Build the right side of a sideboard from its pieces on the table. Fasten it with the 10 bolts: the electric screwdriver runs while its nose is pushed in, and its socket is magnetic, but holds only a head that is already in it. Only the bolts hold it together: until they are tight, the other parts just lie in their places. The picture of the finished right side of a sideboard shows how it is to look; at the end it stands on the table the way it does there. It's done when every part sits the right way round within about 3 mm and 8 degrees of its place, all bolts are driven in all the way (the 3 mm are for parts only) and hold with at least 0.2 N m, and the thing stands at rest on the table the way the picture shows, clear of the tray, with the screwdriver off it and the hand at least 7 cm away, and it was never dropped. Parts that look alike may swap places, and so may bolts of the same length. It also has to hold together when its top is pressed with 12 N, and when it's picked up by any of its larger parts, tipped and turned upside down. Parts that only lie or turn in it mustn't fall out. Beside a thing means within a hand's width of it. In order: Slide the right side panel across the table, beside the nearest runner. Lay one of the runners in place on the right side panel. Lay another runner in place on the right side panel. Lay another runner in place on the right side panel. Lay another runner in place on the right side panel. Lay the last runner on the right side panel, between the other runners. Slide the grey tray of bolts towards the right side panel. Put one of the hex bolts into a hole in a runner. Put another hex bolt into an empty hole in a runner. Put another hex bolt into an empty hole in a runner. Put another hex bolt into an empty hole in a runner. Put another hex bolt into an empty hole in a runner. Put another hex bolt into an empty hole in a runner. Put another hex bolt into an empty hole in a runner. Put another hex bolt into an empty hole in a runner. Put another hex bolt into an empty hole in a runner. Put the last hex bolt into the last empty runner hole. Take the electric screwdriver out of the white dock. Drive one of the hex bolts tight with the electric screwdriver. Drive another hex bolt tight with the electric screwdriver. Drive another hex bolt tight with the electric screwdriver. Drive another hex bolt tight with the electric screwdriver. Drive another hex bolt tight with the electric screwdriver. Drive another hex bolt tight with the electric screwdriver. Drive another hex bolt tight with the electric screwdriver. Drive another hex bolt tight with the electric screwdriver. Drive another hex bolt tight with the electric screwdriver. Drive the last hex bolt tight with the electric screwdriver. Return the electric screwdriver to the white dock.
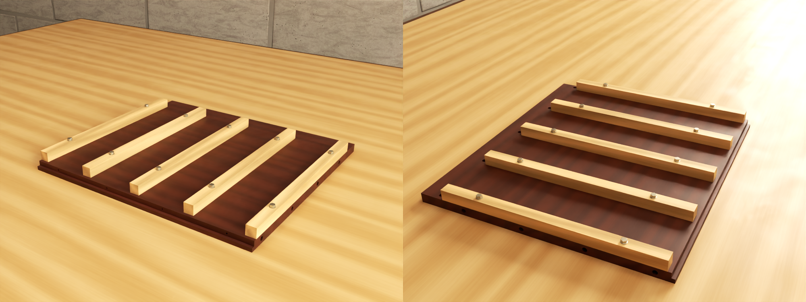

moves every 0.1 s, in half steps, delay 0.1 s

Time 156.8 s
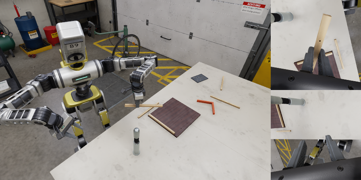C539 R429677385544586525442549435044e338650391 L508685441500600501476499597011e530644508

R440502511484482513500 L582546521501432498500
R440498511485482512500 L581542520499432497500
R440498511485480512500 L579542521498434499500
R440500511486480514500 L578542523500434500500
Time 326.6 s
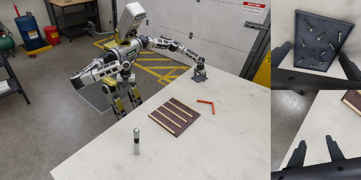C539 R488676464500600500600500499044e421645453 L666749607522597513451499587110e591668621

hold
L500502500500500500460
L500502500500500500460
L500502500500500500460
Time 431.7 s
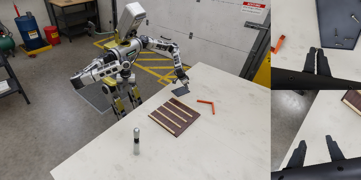C539 R488676464500600500600500499044e421645453 L617735545545589493480517596006e590672620

L481490413437458533500
L479492412439458539500
L479492412442460544500
L479492412446462548500e493522481
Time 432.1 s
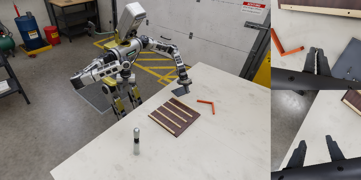C539 R488676464500600500600500499044e421645453 L613733527529588463444547568006e589676619

L479492412449464552500
L480488415451466556500
L480488417455468561500
L481492423460470565500
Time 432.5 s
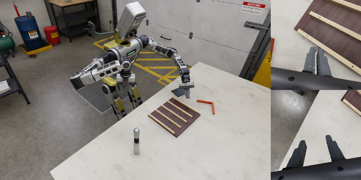C539 R488676464500600500600500499044e421645453 L608730505506574433409532527006e586684611

L483498431466476562500
L487512443477484542500
L490526453488492521500
L493532467
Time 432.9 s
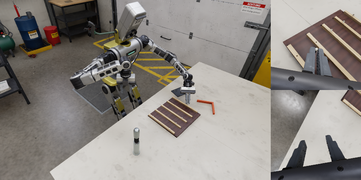C539 R488676464500600500600500499044e421645453 L606732493494561421401504511006e583690604

L494530479499500502500
L498518492
hold
L500500500
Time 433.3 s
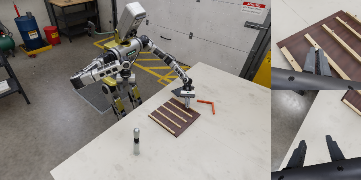C539 R488676464500600500600500499044e421645453 L605737489493560420401502511006e580693599

hold
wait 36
L499500494
L499502483
L497504472
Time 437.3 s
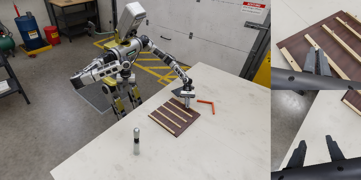C539 R488676464500600500600500499044e421645453 L605737488493560420401502511006e580693597

L497506465
L498510470
L499514483
L499512494
